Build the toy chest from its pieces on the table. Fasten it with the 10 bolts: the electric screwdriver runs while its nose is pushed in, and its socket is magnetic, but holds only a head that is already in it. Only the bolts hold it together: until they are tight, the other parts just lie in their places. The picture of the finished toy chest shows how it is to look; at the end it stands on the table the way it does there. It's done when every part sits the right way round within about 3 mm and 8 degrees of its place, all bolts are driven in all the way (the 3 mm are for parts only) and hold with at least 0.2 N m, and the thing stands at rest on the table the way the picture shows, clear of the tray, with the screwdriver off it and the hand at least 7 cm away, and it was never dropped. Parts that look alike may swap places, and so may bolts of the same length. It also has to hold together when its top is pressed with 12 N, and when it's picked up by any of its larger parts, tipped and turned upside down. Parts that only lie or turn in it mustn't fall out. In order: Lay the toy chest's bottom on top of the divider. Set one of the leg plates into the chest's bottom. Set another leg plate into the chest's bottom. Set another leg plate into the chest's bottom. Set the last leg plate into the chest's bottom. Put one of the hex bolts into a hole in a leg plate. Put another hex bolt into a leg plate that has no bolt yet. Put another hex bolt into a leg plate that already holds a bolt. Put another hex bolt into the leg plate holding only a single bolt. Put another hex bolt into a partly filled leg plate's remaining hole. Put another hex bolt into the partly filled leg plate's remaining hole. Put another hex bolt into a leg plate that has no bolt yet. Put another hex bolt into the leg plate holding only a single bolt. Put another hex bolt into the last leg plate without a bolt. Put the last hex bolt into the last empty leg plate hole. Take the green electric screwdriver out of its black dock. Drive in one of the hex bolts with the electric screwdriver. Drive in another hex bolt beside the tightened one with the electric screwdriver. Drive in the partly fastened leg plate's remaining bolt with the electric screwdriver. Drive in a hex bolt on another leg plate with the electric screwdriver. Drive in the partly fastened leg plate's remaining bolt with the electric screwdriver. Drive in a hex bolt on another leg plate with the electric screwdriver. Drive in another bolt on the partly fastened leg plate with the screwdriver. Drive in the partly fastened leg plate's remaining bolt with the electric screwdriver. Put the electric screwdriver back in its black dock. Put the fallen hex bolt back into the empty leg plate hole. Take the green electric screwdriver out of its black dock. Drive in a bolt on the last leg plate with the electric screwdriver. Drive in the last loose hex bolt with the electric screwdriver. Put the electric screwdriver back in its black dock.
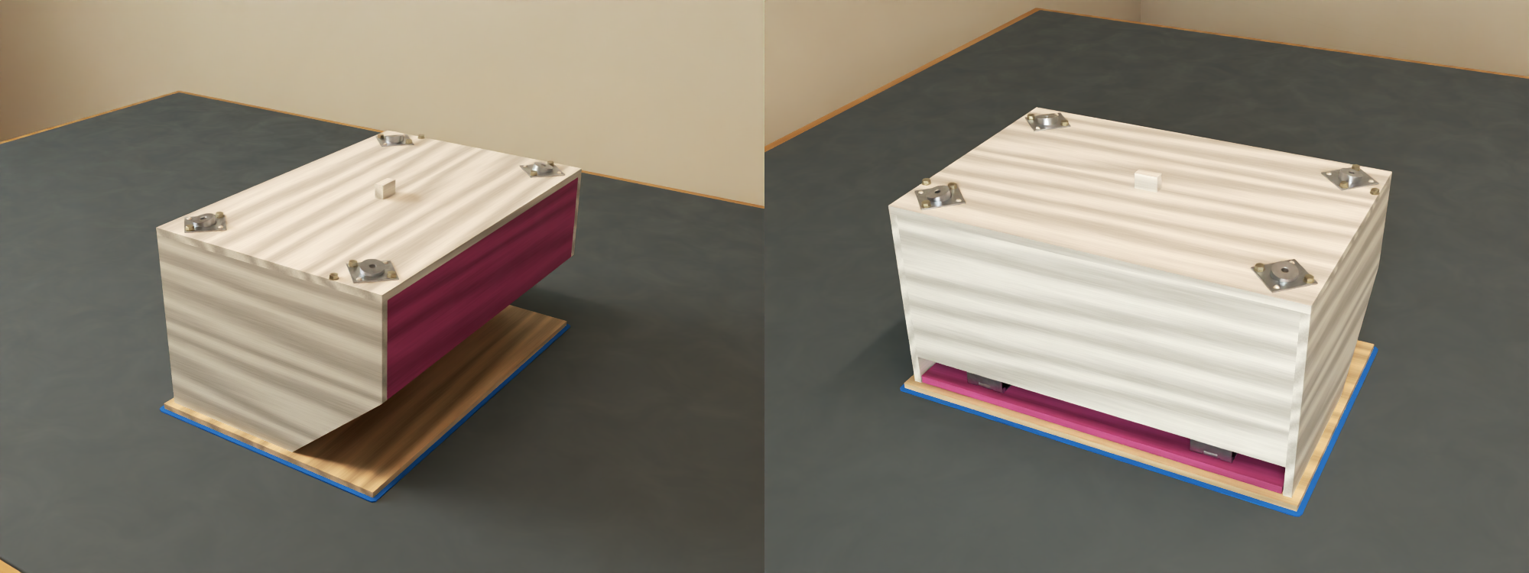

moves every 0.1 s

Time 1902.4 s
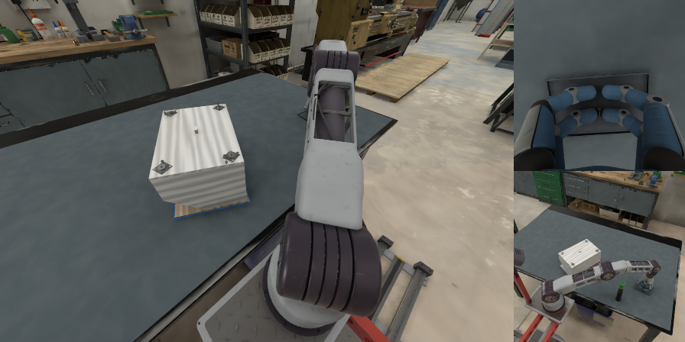C546 R574607450510598483414500449007t518489631i518512631m482512631r482489630e547537369

R500492500
R501490499501500500500
R502489497503500502500
R503492495505500503500i500499500m500499500
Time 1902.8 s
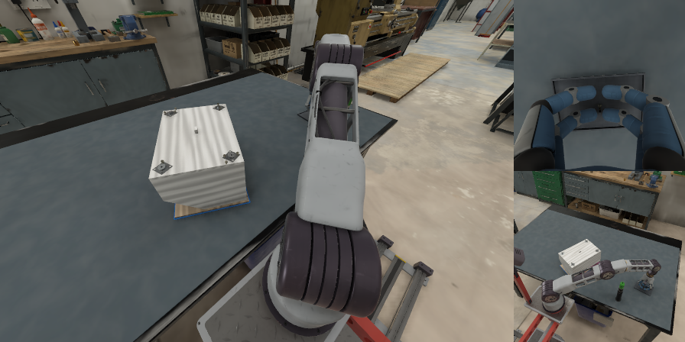C546 R575604450509599485414500449007t518489631i518512631m482512631r482489630e547534368

R503498495505500503500
R502502496505500503500t500501500
R501504497
R500503499
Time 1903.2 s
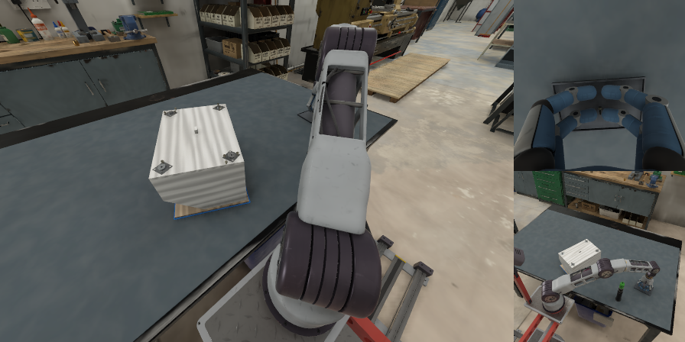C546 R575604448505599491414500449005t518489631i518511631m482511631r482489630e549526364

hold
R500501500
hold
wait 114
R500501500
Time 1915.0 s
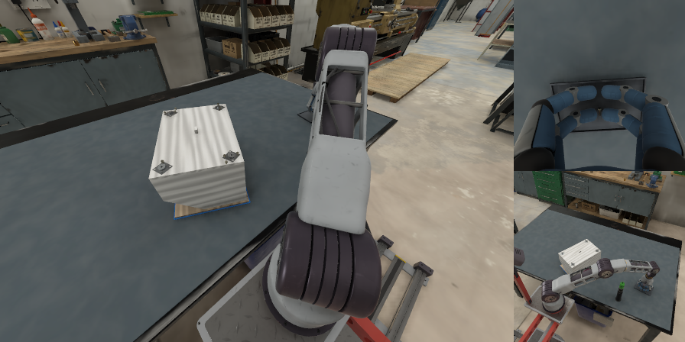C546 R575605448505599490414500449005t518489631i518511631m482511631r482489630e549526364

R500503500
R500505501500499500500
R499506501
R499505501500499500500
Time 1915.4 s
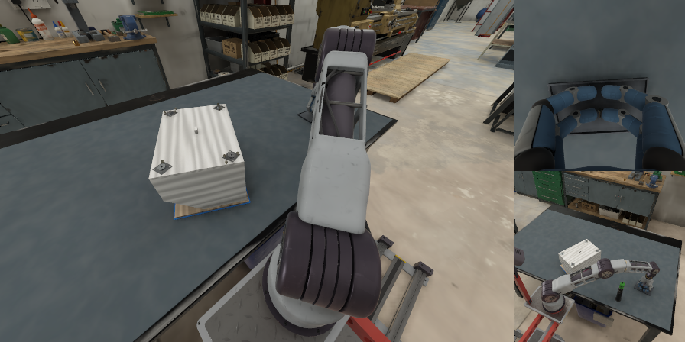C546 R575606448505599490414500448005t518489631i518511631m482511631r482489630e549526365

R499504501500499500500
R500503501
R500502500
hold
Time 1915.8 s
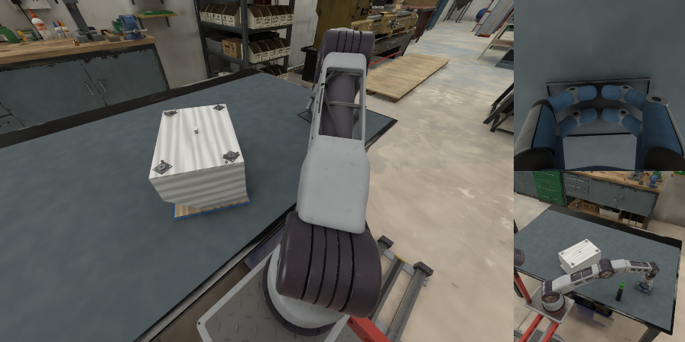C546 R575608449506599490415500447005t518489631i518511631m482511631r482489630e549527365

hold
R500500500
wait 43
Ri500499500r500501500
Rt500504500i500496500m500496500r500504500
Rt500505500i500495500m500495500r500505500
Rt500505500i500495500m500495500r500505500
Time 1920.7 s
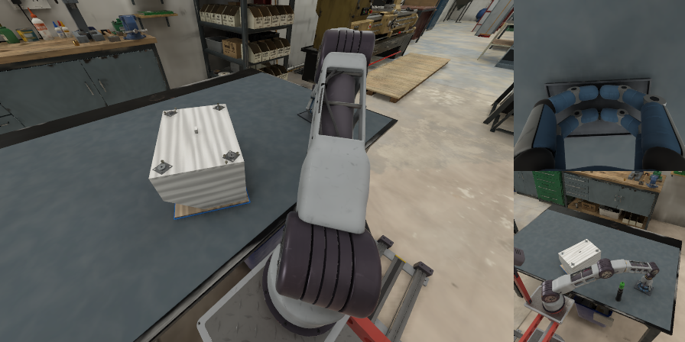C546 R575608449506599490415500447000t518493631i518508631m482509631r482491631e549527365

Rt500500499i500499499m500499499r500501499
Ri500499498m500498498r500502498
hold
hold
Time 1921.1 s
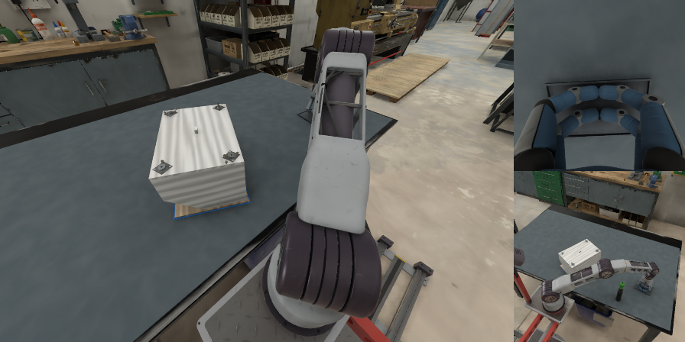C546 R575608449506599490415500447000t518492630i518507630m482509631r482491631e549527365

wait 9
R501498500
R501495500
R500493500
R500493500
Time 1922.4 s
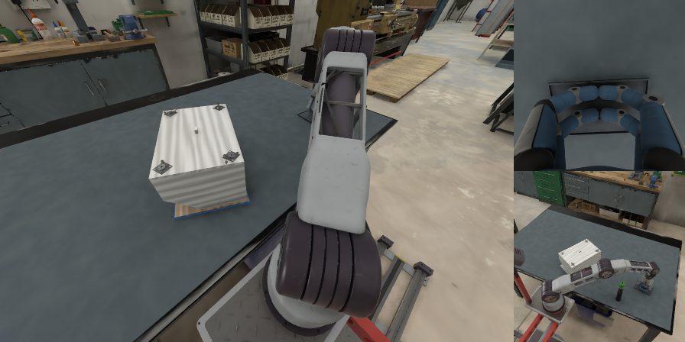C546 R575606449506599490415500447000t518492630i518507630m482509631r482491631e549526365

R500494500
R500495500
hold
R500499500
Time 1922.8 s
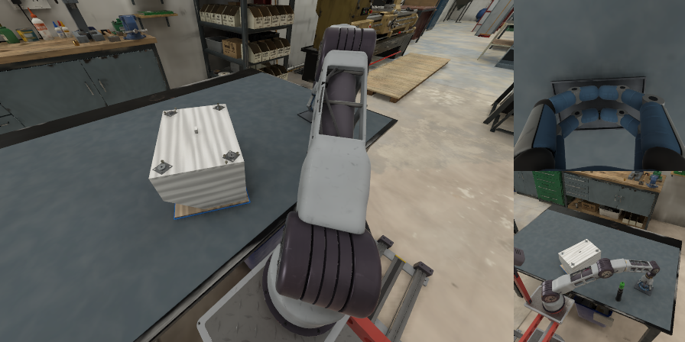C546 R575604449506599491415500447000t518492630i518507630m482509631r482491631e549526364

hold
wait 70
Rt500501499i500498499m500497498r500503498
R499498499500499500500r500504498
R496495496499498499500m500496498
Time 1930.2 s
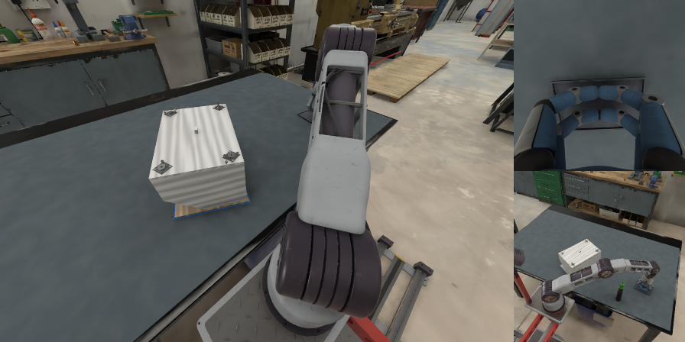C546 R575604448506599490415500447000t518493630i518506630m482509631r482491631e549526364

R491490491496495498500i500498499
R485486485494491496500
R478481478491487495500
R473478471490485493500
